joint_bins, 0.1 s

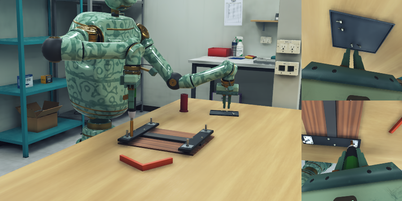R joints 83 80 -76 126 121 -109 61, 385 -357 158, -1 0 -100, 34 -94 0, 30. L joints 46 7 7 76 47 -148 149, 554 375 35, -6 22 -97, -97 -23 1, 12. Torso joints 273. Base. Camera 1163 -1779 502, -43 88 -20, 90 44 2

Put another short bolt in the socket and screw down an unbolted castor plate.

128 127 128 127 129 127 128 1 128 128 127 127 128 129 128 27 128 128 128 128
